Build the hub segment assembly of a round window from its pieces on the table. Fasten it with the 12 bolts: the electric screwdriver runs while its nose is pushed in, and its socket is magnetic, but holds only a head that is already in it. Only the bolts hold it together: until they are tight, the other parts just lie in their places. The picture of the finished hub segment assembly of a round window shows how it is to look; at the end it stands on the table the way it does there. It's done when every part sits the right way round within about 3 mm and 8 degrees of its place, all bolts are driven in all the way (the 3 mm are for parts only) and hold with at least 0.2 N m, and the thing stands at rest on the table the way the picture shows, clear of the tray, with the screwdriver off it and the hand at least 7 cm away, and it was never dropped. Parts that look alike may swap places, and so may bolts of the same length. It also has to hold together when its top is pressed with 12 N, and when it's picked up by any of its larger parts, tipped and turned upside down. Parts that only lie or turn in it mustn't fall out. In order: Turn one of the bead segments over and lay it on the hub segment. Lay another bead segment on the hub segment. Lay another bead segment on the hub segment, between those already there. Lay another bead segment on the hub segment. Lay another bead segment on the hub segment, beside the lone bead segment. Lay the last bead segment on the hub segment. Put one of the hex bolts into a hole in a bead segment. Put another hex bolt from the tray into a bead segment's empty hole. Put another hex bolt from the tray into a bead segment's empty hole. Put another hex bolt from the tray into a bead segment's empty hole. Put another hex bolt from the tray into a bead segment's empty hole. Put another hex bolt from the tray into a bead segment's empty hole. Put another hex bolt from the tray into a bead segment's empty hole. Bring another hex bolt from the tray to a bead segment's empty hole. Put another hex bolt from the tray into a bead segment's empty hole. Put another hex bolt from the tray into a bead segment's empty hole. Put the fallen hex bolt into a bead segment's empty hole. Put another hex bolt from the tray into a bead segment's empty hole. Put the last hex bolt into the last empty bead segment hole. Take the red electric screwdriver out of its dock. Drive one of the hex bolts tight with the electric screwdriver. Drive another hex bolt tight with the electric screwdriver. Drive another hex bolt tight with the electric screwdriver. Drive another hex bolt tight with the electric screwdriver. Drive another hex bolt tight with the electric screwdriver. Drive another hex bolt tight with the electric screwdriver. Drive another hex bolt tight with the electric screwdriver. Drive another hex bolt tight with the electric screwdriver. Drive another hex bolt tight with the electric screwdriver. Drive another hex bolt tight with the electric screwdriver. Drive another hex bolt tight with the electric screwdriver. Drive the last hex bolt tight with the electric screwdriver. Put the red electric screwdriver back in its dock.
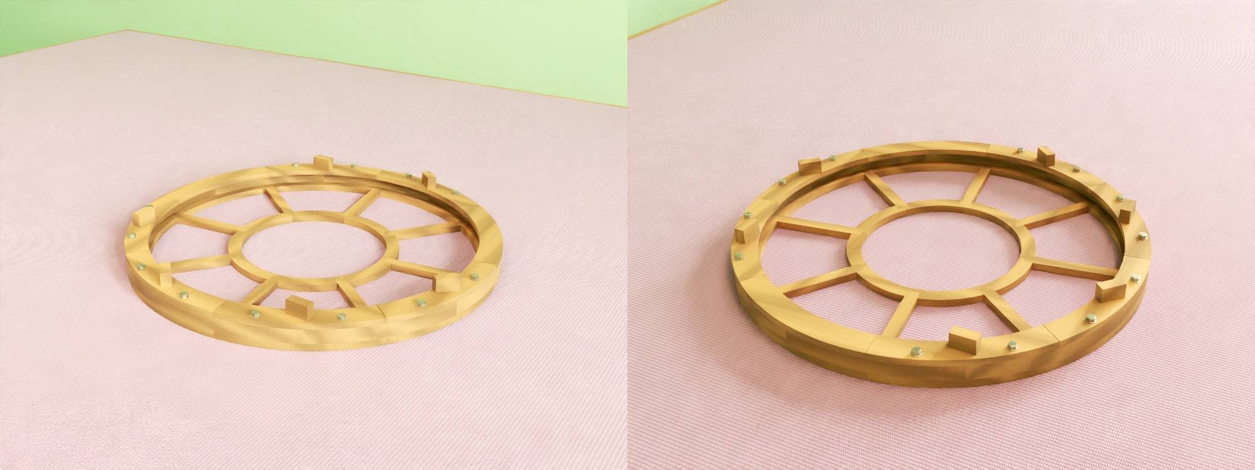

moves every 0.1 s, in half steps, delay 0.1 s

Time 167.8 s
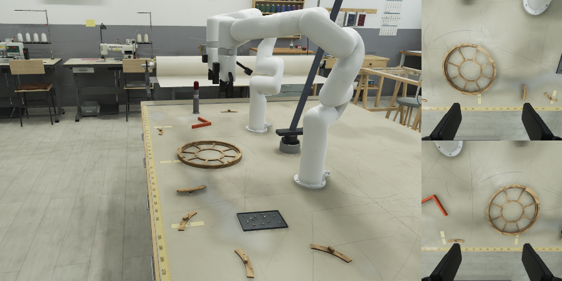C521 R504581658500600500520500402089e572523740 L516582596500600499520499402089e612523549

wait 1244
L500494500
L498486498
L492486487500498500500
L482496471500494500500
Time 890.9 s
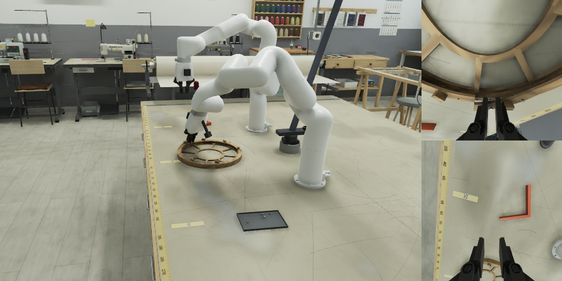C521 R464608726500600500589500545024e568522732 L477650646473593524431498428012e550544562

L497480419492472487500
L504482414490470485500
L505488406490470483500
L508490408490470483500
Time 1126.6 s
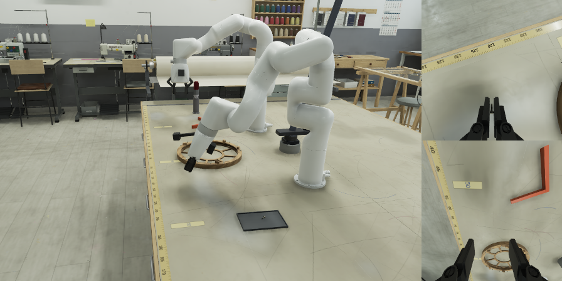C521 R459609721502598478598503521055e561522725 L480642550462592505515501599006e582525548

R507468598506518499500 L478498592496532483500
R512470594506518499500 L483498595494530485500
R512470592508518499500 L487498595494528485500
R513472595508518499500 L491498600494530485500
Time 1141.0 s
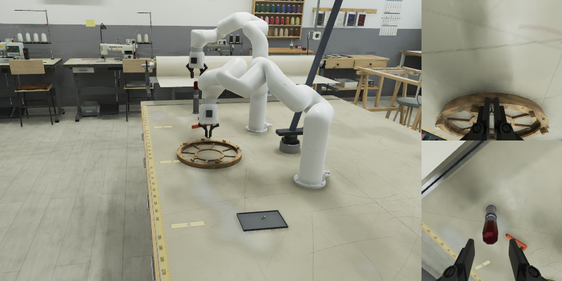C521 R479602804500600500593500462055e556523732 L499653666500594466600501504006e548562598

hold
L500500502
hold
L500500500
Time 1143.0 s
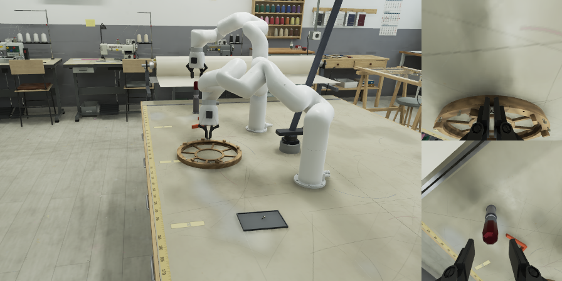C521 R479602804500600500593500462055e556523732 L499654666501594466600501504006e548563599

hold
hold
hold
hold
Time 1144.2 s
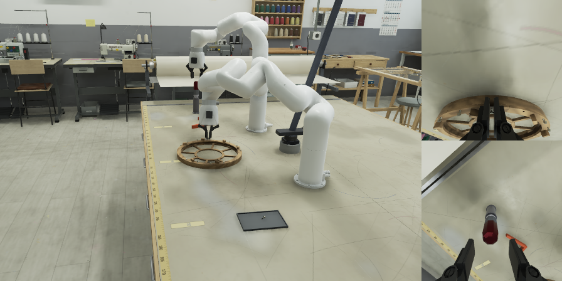C521 R479602804500600500593500462055e556523732 L499654666500594466600501504006e548563599

hold
hold
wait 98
L500500500500500500514
L500500500500500500506
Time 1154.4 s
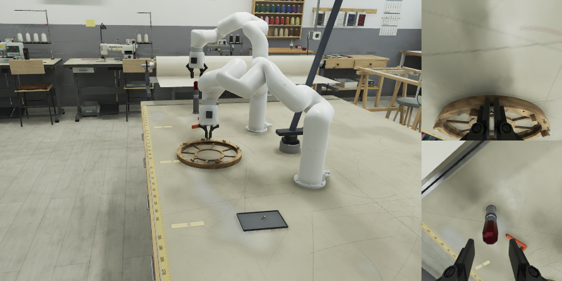C521 R479602804500600500593500462055e556523732 L499654666500594466600501504006e548563599

hold
hold
hold
L498494498
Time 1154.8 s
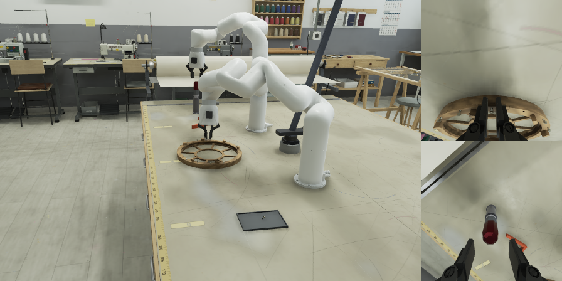C521 R479602804500600500593500462055e556523732 L499654666501594466600501504012e548563599

L497486494
L492478481502498500500
L489476464502494498500
L484478441506486499500
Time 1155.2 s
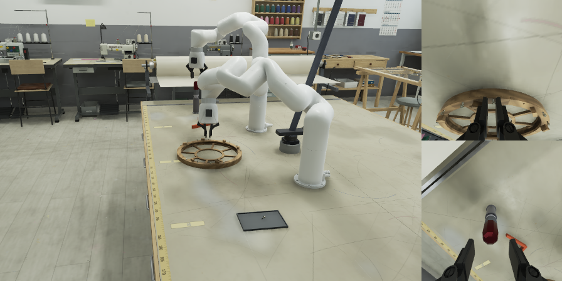C521 R479602804500600500593500462055e556523732 L498651664501594466600501505012e548561597

L484478427512476502500
L483482415516472502500
L486484409516472502500
L486486407514472502500
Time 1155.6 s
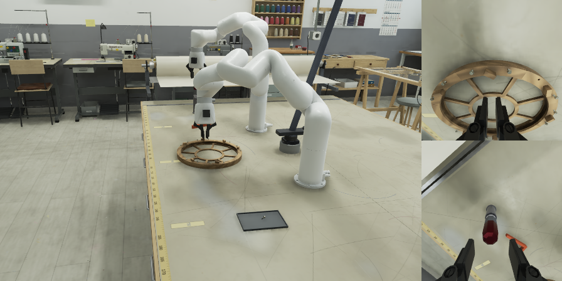C521 R479602804500600500593500462055e556523732 L495647647504597475598501521012e549550583

L488488408516472502500
L491490404516470504500
L494492408514472504500
L498492407513472506500
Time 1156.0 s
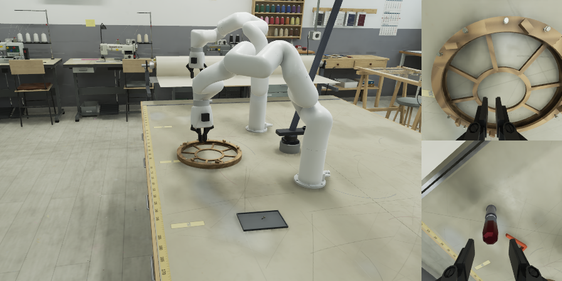C521 R479602804500600500593500462055e556523732 L493644628505599486591501542012e556539568

L499494401513470506500e555462453
L503494402513470508500
L507498406513472508500
L510496409513474508500
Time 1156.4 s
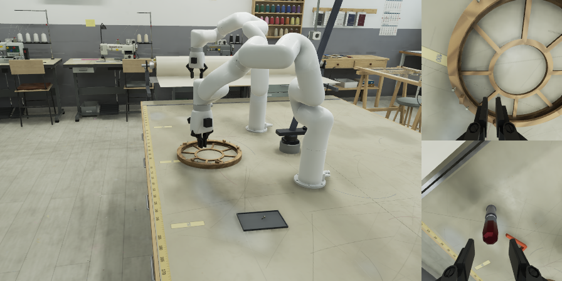C521 R479602804500600500593500462055e556523732 L493643608502600497580501560012e567530559

L511496401511472508500
L515496407511472510500
L517498403511472512500
L517498403511472512500
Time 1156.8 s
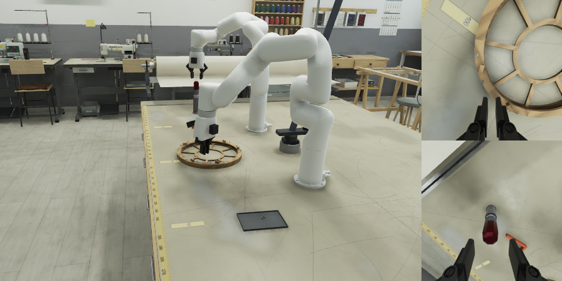C521 R479602804500600500593500462055e556523732 L496642587494600505566500575012e582524559

L521500406509472511500
L523500406508470513500
L526500409508470513500
L528500409506470513500
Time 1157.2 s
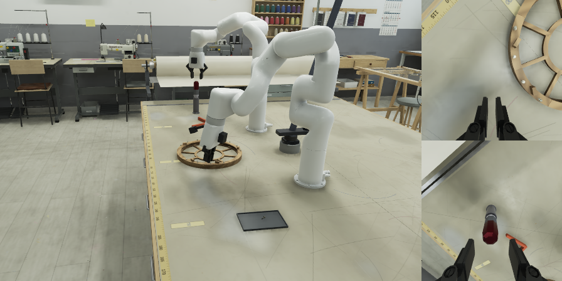C521 R479602804500600500593500462055e556523732 L500642567484598509548500588012e593522564

L530500413504472515500
L534500412504470515500
L538502416504470515500
L541502417504470517500
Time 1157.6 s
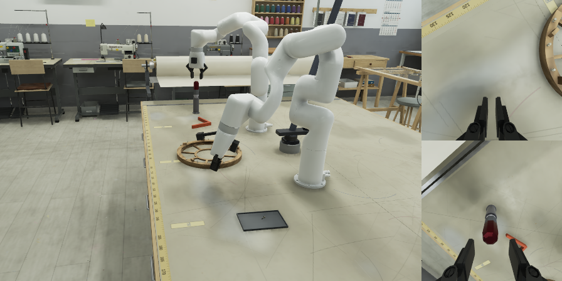C521 R479602804500600500593500462055e556523732 L507642547471595509528500596012e600521568

L545502421502470516500
L547502418502468516500
L549504420502470514500
L549506418500468516500e503500492
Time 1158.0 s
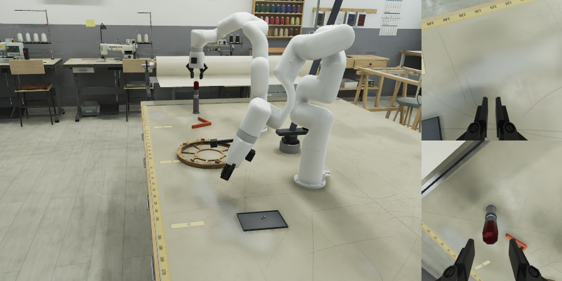C521 R479602804500600500593500462055e556523732 L517642530458591503506499600012e605521568

L549508422498466516500
L550510426498466516500
L552510428496466518500
L556512431494462517500
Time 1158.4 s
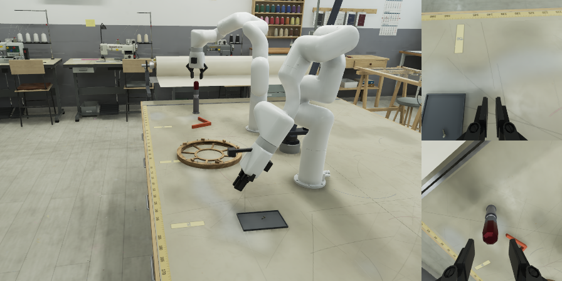C521 R479602804500600500593500462055e556523732 L528644513448585491481499598012e606521565

L553514436494464517500
L555518437494462517500
L554518441494462517500
L545518454492468515500
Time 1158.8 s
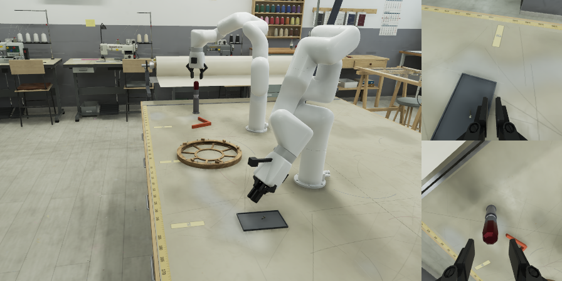C521 R479602804500600500593500462055e556523732 L540647499442577472455500589012e603521563

L533520466492474511500
L523520477495484507500
L514516488497494504500
L507512495500498500500
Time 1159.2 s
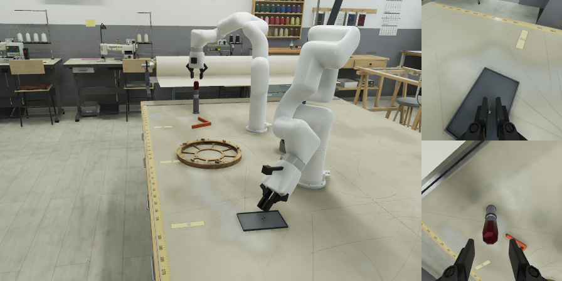C521 R479602804500600500593500462055e556523732 L546651492442571459441499581012e600521558

L500506500
hold
hold
hold
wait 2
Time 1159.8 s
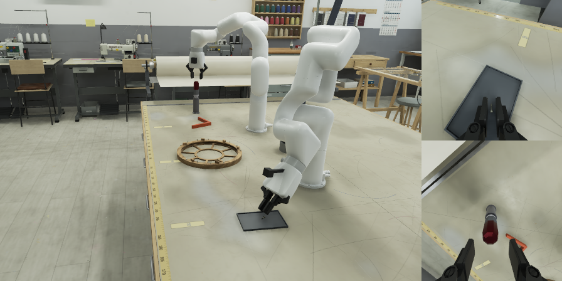C521 R479602804500600500593500462055e556523732 L547652492443571459441499581012e599521556

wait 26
L500502500500498500500
L500506498500496500500
L500508498500494500500
L500508498500492500500
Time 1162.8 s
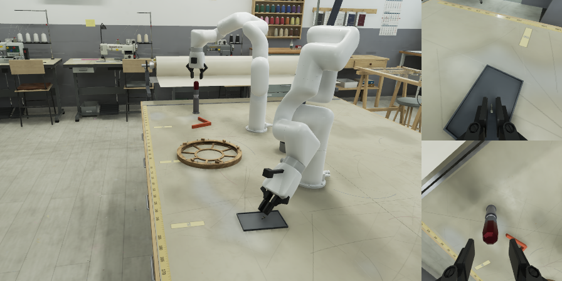C521 R479602804500600500593500462055e556523732 L547653492444571458439499580012e599521556

L500508500500494500500
L500510500
L500510500500498500500
L500508500
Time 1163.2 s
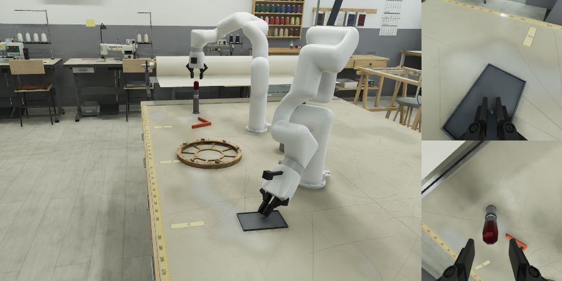C521 R479602804500600500593500462055e556523732 L547655492445571456437500577012e598522554

L498506500
hold
L500504500
L502504500
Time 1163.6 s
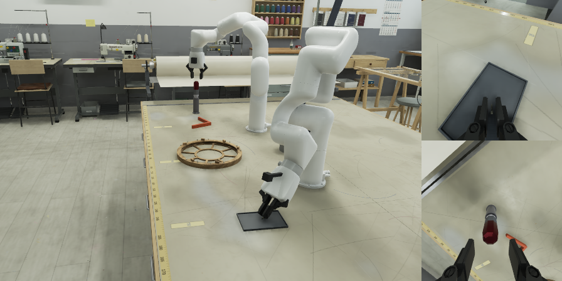C521 R479602804500600500593500462055e556523732 L546656492445571455436499577012e596522552

L502506502
hold
L500504502
hold
L500500500
hold
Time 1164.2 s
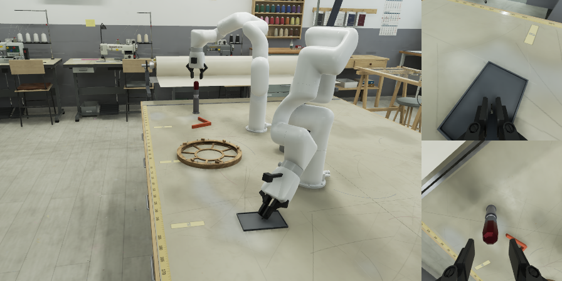C521 R479602804500600500593500462055e556523732 L547657492445571455436500577012e596522551

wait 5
L500502500
L500502500500500500494
L500502500500500500494
L500502500500500500494
L500502502500500500493
